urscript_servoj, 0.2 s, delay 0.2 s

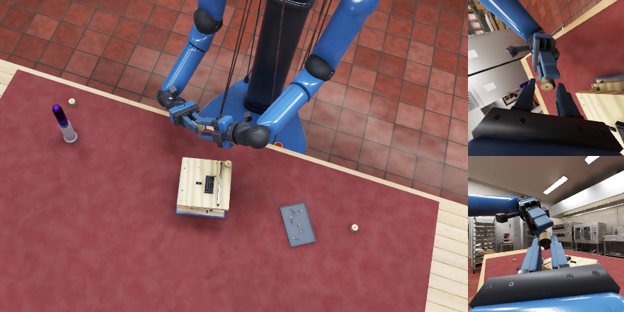R joints 22 3 47 119 -95 38, 452 -156 202, 55 72 42, 75 -65 14, 22. L joints -22 15 79 56 -81 -16, 464 -142 224, -14 -83 -55, 51 42 -75, 42. Torso joints 802. Base. Camera 1170 51 1660, -41 -4 -91, -29 95 9
servoj([0.3823, 0.0438, 0.8136, 2.0729, -1.6620, 0.6683]) # right
rq_move(197) # right
servoj([-0.3927, 0.2598, 1.3705, 0.9763, -1.4056, -0.2714]) # left
rq_move(141) # left
set_torso([0.802])
set_base([0.000, 0.000, 0.0000])

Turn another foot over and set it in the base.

rq_move(223) # right
servoj([-0.3960, 0.2581, 1.3665, 0.9762, -1.3994, -0.2738]) # left
rq_move(217) # left
set_base([0.000, 0.000, 0.0002])
